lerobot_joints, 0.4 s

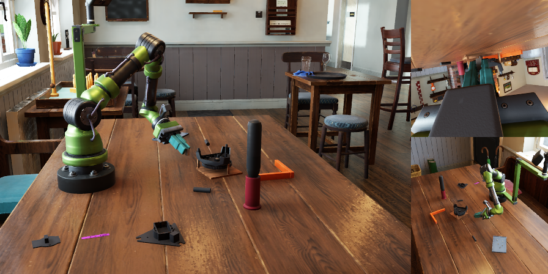R joints -33 50 34 111 -110 110 -52, 312 195 42, 55 -66 -50, 76 64 -1, 9. Camera 201 -1313 489, 12 96 -26, 99 -12 0
{"j1.pos": -32.8, "j2.pos": 50.0, "j3.pos": 33.8, "j4.pos": 111.3, "j5.pos": -110.4, "j6.pos": 110.1, "j7.pos": -52.1, "grip.pos": 9}

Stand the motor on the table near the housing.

{"j1.pos": -29.6, "j2.pos": 50.9, "j3.pos": 36.0, "j4.pos": 112.2, "j5.pos": -109.5, "j6.pos": 106.0, "j7.pos": -49.5, "grip.pos": 6}
